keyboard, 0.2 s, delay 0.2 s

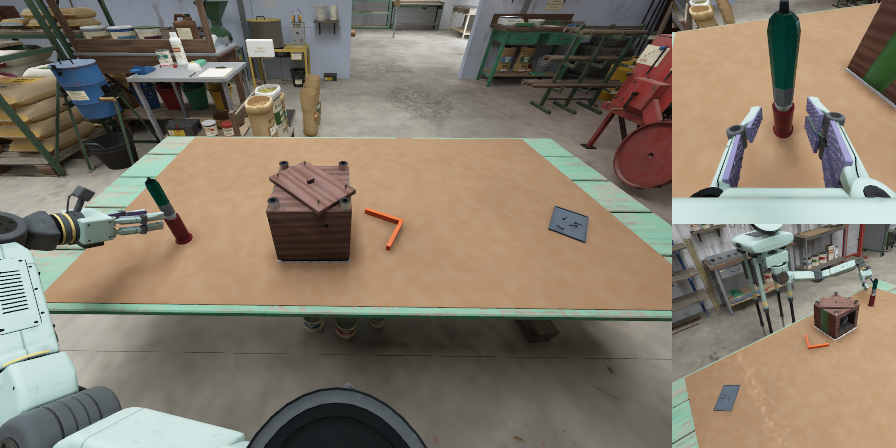R -488 435 490, 38 50 78, 90 -1 -44, 56. Base. Head 0 43. Camera 564, 0 68 73, 100 0 0

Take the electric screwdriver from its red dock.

> d7 r8 s1 q8
